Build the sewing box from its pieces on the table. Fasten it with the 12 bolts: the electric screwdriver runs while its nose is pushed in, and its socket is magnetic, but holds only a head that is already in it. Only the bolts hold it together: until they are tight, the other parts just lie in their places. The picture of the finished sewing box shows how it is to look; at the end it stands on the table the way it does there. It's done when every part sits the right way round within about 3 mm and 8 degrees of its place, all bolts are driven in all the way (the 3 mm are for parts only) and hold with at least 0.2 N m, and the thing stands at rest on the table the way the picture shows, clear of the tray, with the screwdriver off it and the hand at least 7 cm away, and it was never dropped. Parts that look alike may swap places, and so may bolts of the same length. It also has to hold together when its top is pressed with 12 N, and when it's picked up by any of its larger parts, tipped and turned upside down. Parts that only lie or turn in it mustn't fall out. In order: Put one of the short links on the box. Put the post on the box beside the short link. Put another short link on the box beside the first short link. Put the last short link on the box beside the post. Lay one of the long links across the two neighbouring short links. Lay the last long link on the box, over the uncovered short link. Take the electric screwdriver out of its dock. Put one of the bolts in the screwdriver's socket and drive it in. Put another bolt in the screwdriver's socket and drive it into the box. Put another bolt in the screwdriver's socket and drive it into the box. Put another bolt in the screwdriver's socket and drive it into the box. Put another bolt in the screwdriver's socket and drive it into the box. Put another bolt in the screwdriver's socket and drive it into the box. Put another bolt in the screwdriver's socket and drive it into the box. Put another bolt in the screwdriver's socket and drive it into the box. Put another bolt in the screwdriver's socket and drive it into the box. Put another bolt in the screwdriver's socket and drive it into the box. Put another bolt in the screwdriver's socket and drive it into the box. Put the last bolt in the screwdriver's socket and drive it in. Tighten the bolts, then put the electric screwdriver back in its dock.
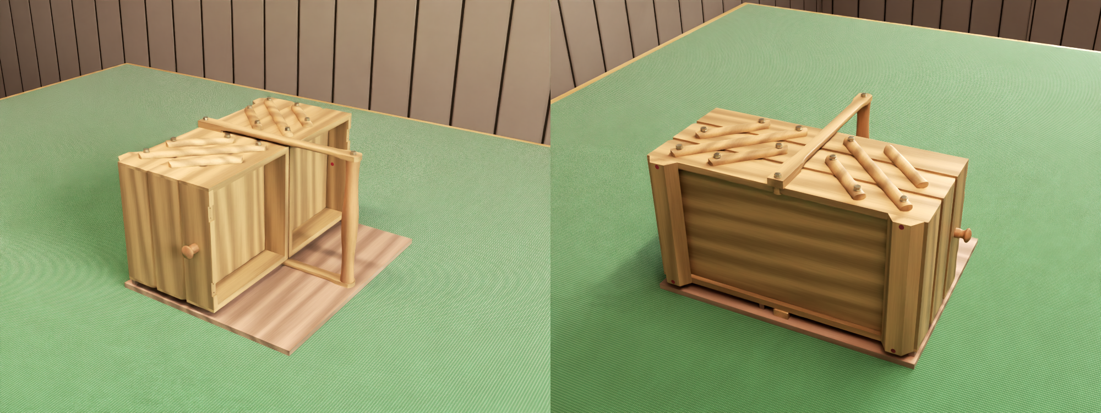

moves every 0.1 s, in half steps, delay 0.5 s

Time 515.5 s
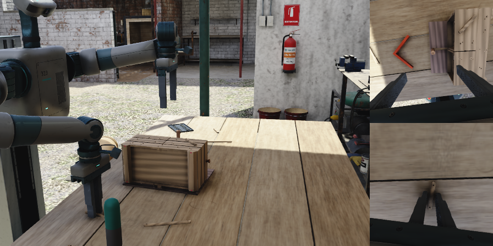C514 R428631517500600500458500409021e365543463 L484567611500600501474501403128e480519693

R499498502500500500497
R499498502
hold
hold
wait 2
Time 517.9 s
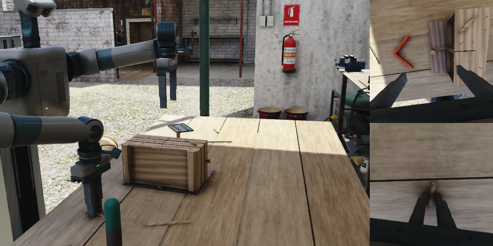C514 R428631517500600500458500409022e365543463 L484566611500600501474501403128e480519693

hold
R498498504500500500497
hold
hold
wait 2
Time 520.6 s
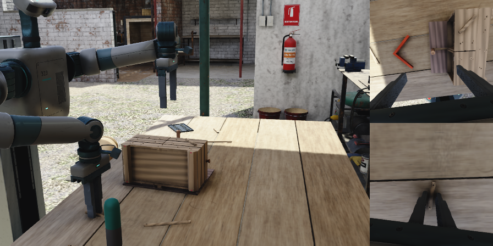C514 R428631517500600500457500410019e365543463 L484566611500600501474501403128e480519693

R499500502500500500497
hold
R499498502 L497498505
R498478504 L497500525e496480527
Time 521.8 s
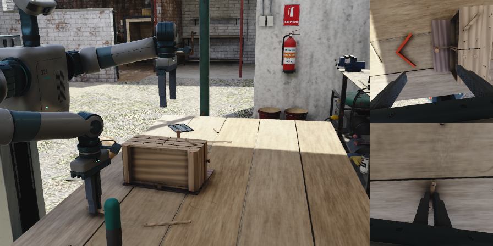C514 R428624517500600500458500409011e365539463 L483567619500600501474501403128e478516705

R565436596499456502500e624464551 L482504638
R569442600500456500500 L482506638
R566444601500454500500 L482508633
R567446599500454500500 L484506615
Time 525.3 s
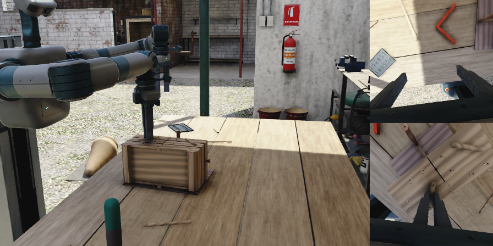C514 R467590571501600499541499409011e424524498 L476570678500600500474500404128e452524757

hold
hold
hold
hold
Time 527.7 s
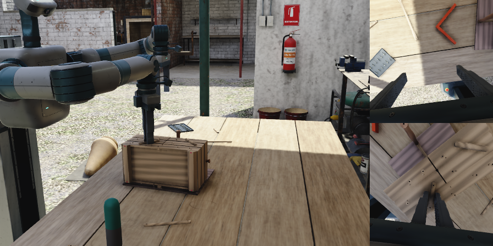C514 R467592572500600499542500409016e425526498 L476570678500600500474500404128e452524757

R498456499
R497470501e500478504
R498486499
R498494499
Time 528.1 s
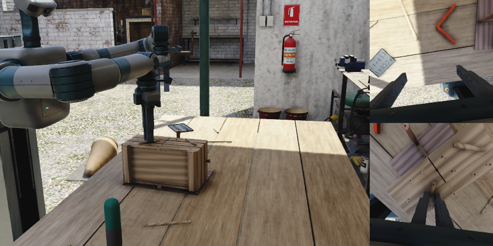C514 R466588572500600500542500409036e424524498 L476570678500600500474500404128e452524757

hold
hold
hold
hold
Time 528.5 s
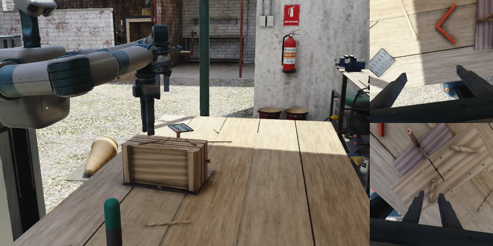C514 R467583572500600500542500409036e424521498 L476570678500600500474500404128e452524757

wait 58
L503502499500498500497
L517514502
L538532505500494500497
L560552509500492500500
L579568512501490498497
L590576512501488498500
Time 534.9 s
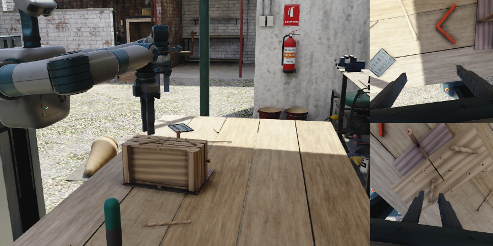C514 R467583572500600500542500409036e424520498 L476570678500600500474500404125e452524757

L594580512501488498497
L596580513501488498500e521530479
L598580514501488498497
L599580515501486498500
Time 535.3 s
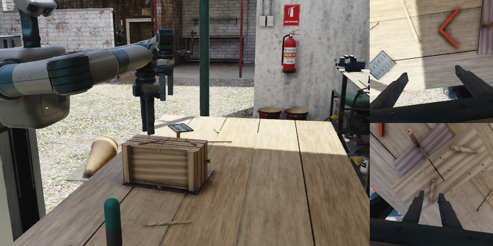C514 R467583572500600500542500409036e424520498 L484577680499600500477500403119e453528756

L599584515501486498497
L600584513499486497500
L598584514500488496497
L590586512500490496500
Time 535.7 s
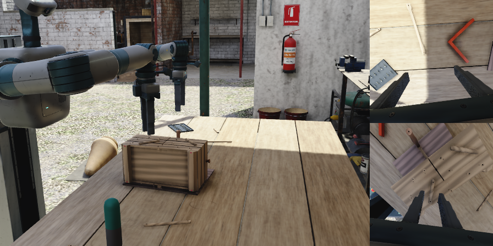C514 R467583572500600500542500409036e424519498 L500590682499600500484500401113e456533753

L575588510502490496497
L552582507
L530568503501496498497
L513542502
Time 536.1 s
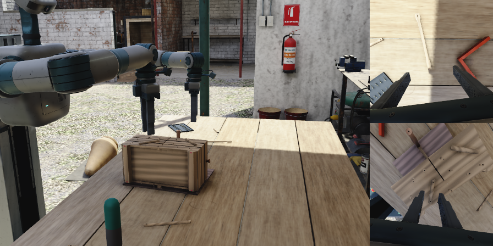C514 R467583572500600500542500409036e424519498 L516604684498600500492500400107e460538748

L503518499499500497497
hold
L498498499501500498497
L498498499
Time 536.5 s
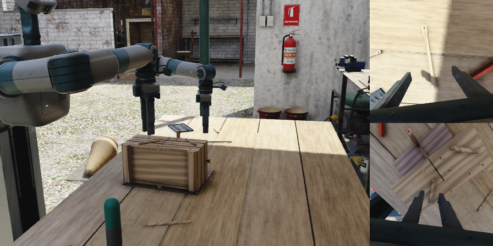C514 R467583572500600500542500409036e424519498 L526618686498600501496501400101e463544742

L498498499500500500497
hold
L496498498500500500497
hold
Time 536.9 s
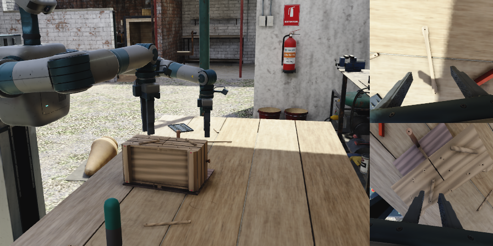C514 R467583572500600500542500409036e424519498 L527621686499600501496500400095e463546742

L496498498501500498497
hold
L498496499500500500497
hold
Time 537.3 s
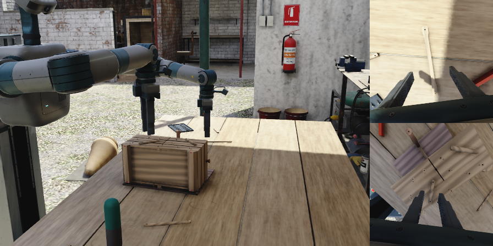C514 R467583572500600500542500409036e424519498 L527621686499600500496500400089e463546742

L498496499500500500497
hold
L498498499500500500497
hold
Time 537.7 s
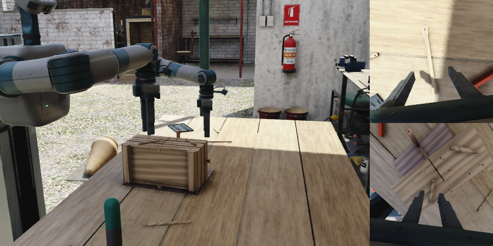C514 R467583572500600500542500409036e424519498 L527621686500600501496501400083e463546742

L498498499500500500497
hold
L498496499500500500497
hold
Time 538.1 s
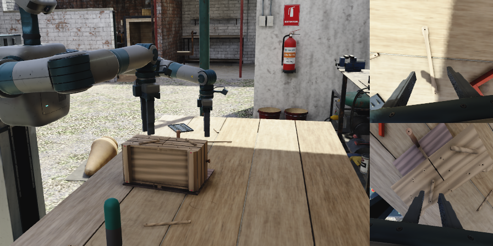C514 R467583572500600500542500409036e424519498 L527621686499600501496501400077e463546742

L498496499500500500497
hold
L496498498501500498497
hold
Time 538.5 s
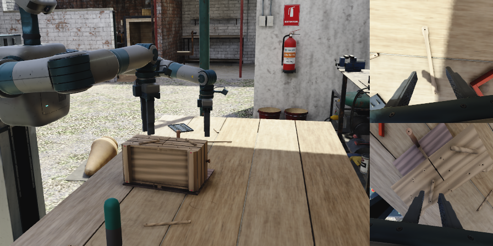C514 R467583572500600500542500409036e424519498 L527621686499600501496501400071e463546742

L496498498500500500497
hold
L498498499500500500497
hold
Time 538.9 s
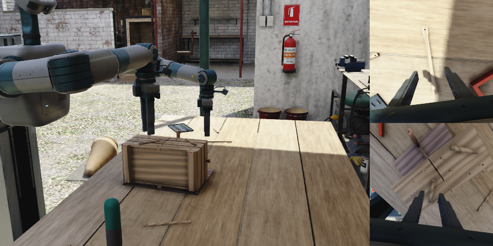C514 R467583572500600500542500409036e424519498 L527621686500600501496501400065e463546742

L498498499500500500497
hold
L498496499500500500497
hold
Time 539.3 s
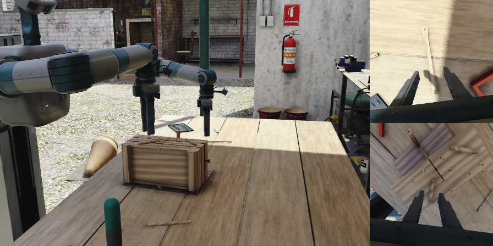C514 R467583572500600500542500409036e424519498 L527621686499600500496500400059e463546742

L498496499501500498497
hold
L498498499500500500497
hold
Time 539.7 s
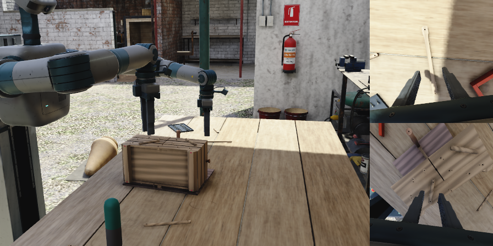C514 R467583572500600500542500409036e424519498 L527621686499600500496500400053e463546742

L496498498500500500497
hold
L496502500500500500497
L491520500
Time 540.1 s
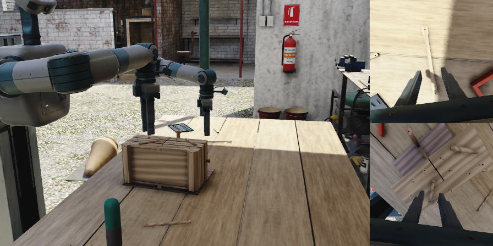C514 R467583572500600500542500409036e424519498 L527621686500600501496501400047e463546742

L485540499500500500497
L485554499
L487554498501498498497
L492538498
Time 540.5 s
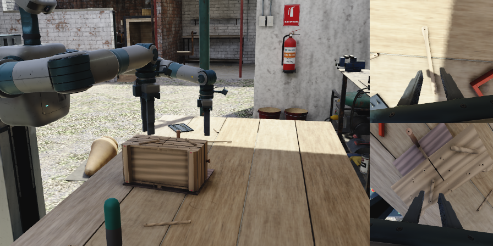C514 R467583572500600500542500409036e424519498 L527621686500600501496501400041e463546742

L496518498501500498497
L498504499500500500500
L498498499500500500497
hold
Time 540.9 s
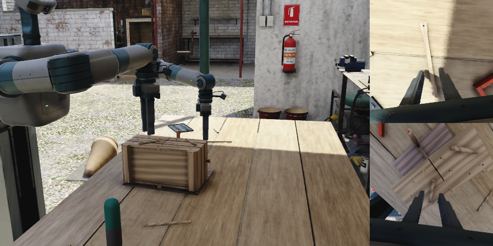C514 R467583572500600500542500409036e424519498 L525628686499600501496501400035e463549743

L496496498500500500497
hold
L498498499500500500497
L498498499
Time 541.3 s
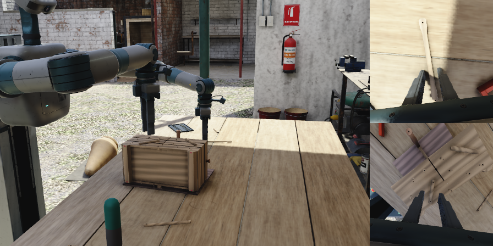C514 R467583572500600500542500409036e424519498 L525631686500600501497501400029e462550742

L498498499500500500497
hold
hold
hold
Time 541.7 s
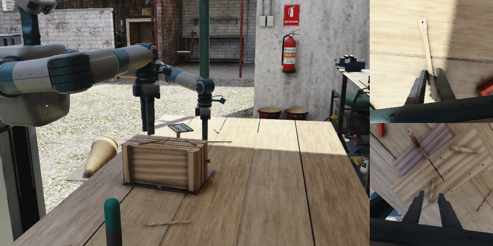C514 R467583572500600500542500409036e424519498 L524631686500600501496501400023e462550742

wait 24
L498500499
L498500499500500500497
L498500499500500500496
L498500499500500500497
hold
L497500501501500498497
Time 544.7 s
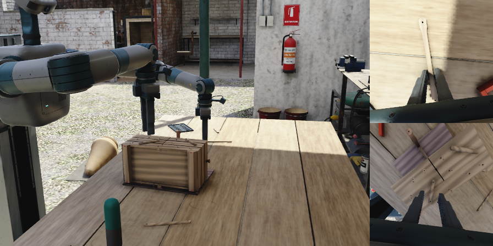C514 R467583572500600500542500409036e424519498 L524631686499600501496501400020e462550742

hold
hold
L497500501500500500500
R496484498 L498486499
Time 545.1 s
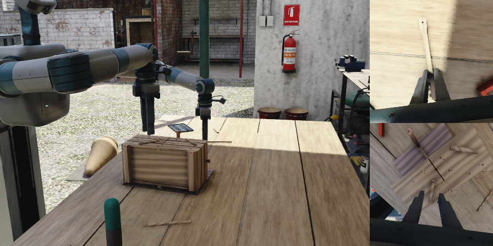C514 R467583572500600500542500409036e424519498 L524631686499600501496501400014e462550742

R496460498 L496460498
R489432486500504500500 L496424494500498500500
R478412467500510500500 L491392487500496500500
R462414437500518500500 L487374472500492500500
R448434410500526500500 L479370452502486501500
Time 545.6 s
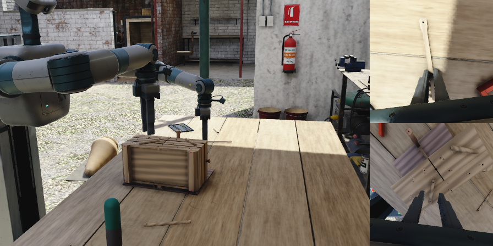C514 R467583572500600500542500409036e424519498 L525631686500600501496501400012e462550743

R438462390500530500500e410486421 L473380431502478501500
R435486382500534500500 L465396412502472501500
R432498378499534502500 L459416398500466500500
R431504380499536502500 L453432386500462500500
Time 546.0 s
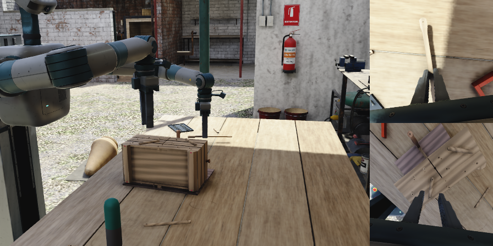C514 R464571568500600500538500407036e420513495 L524617684500600500498500400012e463545744

R432504378499534502500e386520429 L448446379500460500500e539476428
R432504378500534500500 L446456374500458500500
R432504378500534500500 L446464374500458500500
R431504380500536500500 L447466372500458500500
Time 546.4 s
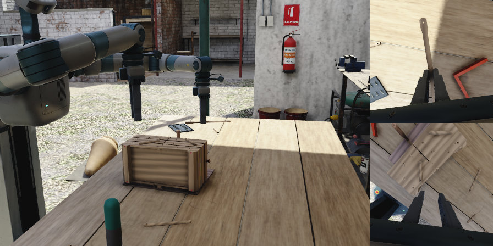C514 R456567552501600500523500403036e404512482 L520601674500600501510501401012e467538738

R433504381499534502500e381522456 L447470372500458500500
R434506384499534502500 L447470372500456500500
R441506393499530502500 L445470371500456500500
R452504412499526502500 L445470371500456500500
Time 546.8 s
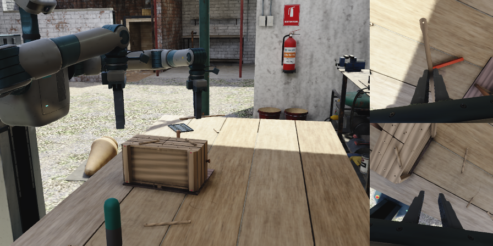C514 R444568530501600500502500400036e385516470 L511592652501600501535501406012e473534727

R465502439500518500500 L445470371498458499500
L447470372498458499500
L446470374498458499500
L446470374498456499500
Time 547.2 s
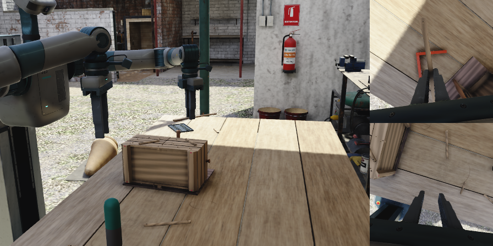C514 R434569511500600500483501402036e365520464 L503587631500600502556502417012e478532710

L446470374498456499500
L447470372498456499500
L450488378500460500500
L454520389500464500500
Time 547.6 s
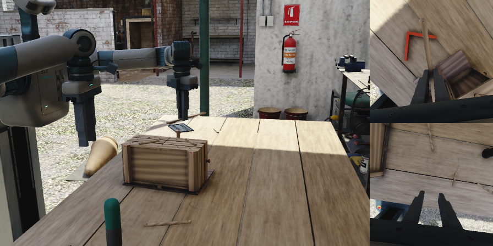C514 R430570503500600501475501403036e357522462 L494582610501600502574501433012e481528691

L463550415500472500500
L478566449498482499500
L488556479
L495534496
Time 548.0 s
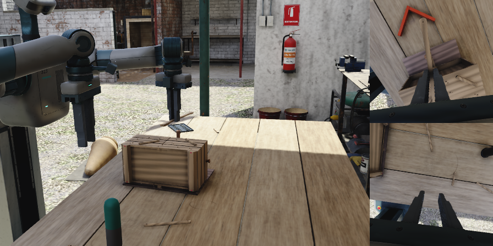C514 R430570503500600501475501403036e357522462 L486578589500600502588501453012e480525671

L497514501
hold
R497498501
hold
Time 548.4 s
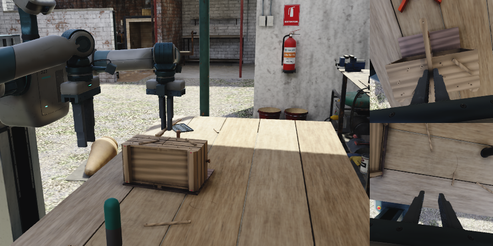C514 R430570503500600501475501403036e358522462 L482586578500600503593501464012e479529660

hold
hold
hold
hold
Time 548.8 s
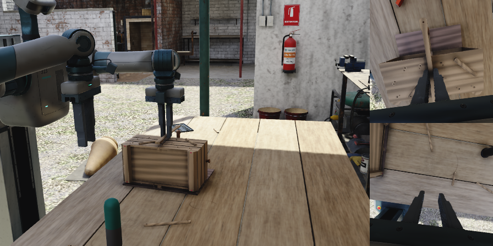C514 R430570503500600501475501403036e357522462 L482589577500600502594501465012e479531660

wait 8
L499506502
L499518502498498499500
L499522502
hold
hold
hold
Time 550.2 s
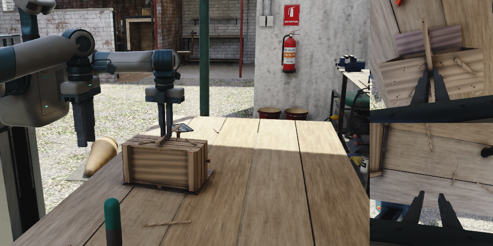C514 R430570503500600501475501403036e357522462 L482589577500600502594501465012e479531661

hold
hold
hold
hold
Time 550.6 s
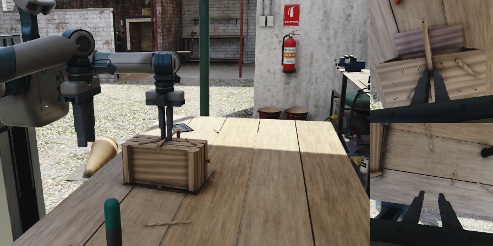C514 R430570503500600501475501403036e357522462 L482592577500600502594500466012e479532661

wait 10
L499498502498500499505
hold
hold
hold
hold
L498496504
L498490504
L498480504
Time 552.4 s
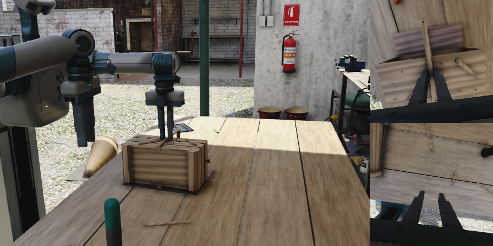C514 R430570503500600501475501403036e357522462 L482592577501600501594500466017e479533661

L499470502500500500519
L499460502
L499452502
L499456502
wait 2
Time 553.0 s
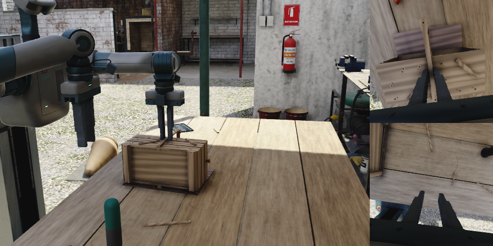C514 R430570503500600501475501403036e357522462 L482591577501600501594499466019e479531662

hold
hold
hold
hold
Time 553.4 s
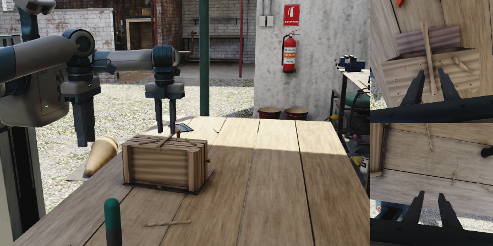C514 R430570503500600501475501403036e357522462 L482584577501600501594500466036e479527661

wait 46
R497500501
R498516490
R497536479
R499566462
R498588450500498500500
R498602441498496499500e465532494
R496606436
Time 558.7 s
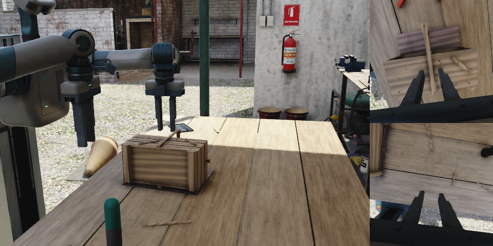C514 R430570502500600501475501403036e357522462 L482583577501600501594500466036e479527661

R497608432498496499500
R497612432
R497612432498496499500
R497612432
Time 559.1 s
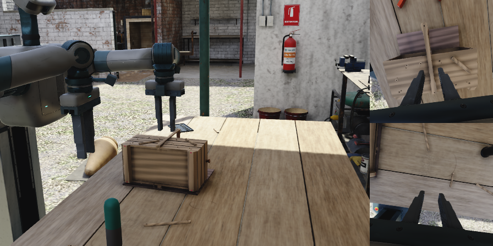C514 R430581496500600501475501403036e352527461 L482583577501600501594500466036e479527661

R498610435
R498606441498498499500
R497592456
R498574472
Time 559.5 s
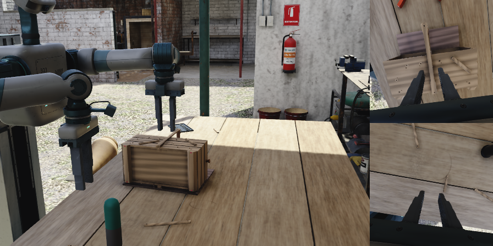C514 R429599485500600501477500403036e348532461 L482583577501600501594500466036e479527661

R499548488
hold
hold
hold
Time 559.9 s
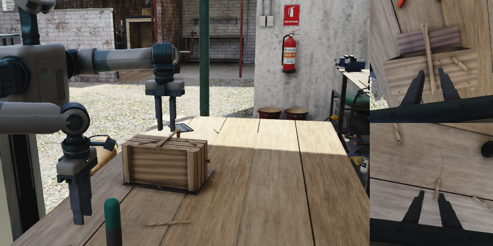C514 R429619474499600500479500402036e347536461 L482583577501600501594500466036e479527661

hold
hold
hold
hold
